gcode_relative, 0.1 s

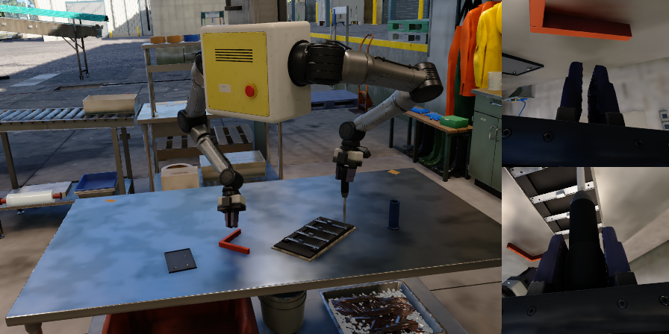R 350 -99 230, -26 1 -96, -1 -100 0, 34. L 13 169 90, -45 -40 -80, 39 -89 23, 10. Base. Camera -1060 -1007 819, 68 67 -31, 69 -72 -5

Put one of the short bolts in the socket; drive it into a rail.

T1 G91 G1 X0.1 Y-0.4 Z-2.6 A0.0 B0.0 C0.0 S0.4
T2 G91 G1 X-21.4 Y3.5 Z-4.8 A1.7 B-3.1 C-1.1 S10.4
